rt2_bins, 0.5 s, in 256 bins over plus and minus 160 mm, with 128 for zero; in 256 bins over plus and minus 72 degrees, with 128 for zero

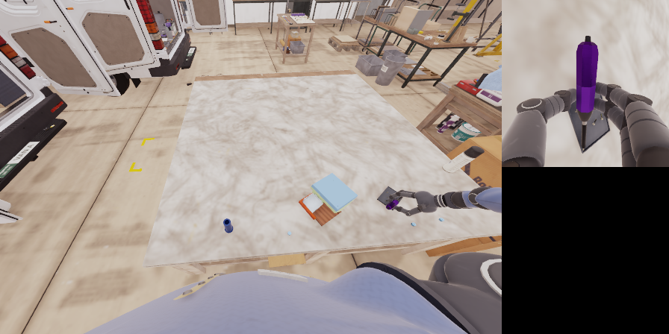R 513 -871 54, 38 40 -84, 85 21 48, 23, tips 0 -23 176, 15 22 178, -15 23 177. Base. Head -4 51. Camera 129 -18 949, 62 -4 -78, -7 -100 -1

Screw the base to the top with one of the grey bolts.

0 125 137 132 129 127 128 241 128 128 128 128 128 128 128 128 128 128 128 128 128 128
